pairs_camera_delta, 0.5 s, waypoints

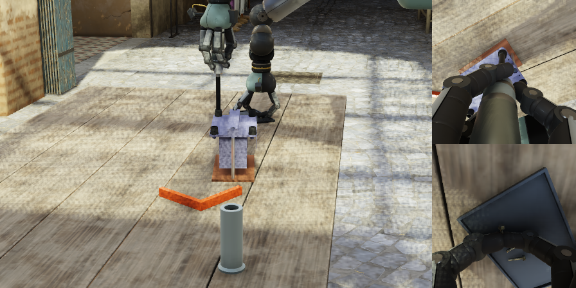R 139 -82 2198, 0 96 29, -100 -2 8, 0, tips 0 -8 129, 23 91 138, 0 4 131, -23 91 138. L 8 -205 1762, 0 96 28, 66 -21 72, 24, tips 0 17 144, 23 1 145, 0 -25 147, -23 3 143. Camera 568, -1 -96 -29

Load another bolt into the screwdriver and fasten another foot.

R: position x=+0 y=+1 z=+0 rotation rx=+0.0 ry=+0.1 rz=-0.1 thumb thumb_x=+0 thumb_y=+3 thumb_z=-2 index index_x=+0 index_y=-2 index_z=+1 middle middle_x=+0 middle_y=-5 middle_z=-3 ring ring_x=+0 ring_y=-2 ring_z=+0 | L: position x=+0 y=+6 z=+0 rotation rx=-0.4 ry=+0.0 rz=+0.1 grip=-15 thumb thumb_x=+0 thumb_y=-19 thumb_z=-9 index index_x=+0 index_y=-2 index_z=+0 middle middle_x=+0 middle_y=+23 middle_z=-8 ring ring_x=+0 ring_y=+0 ring_z=+0
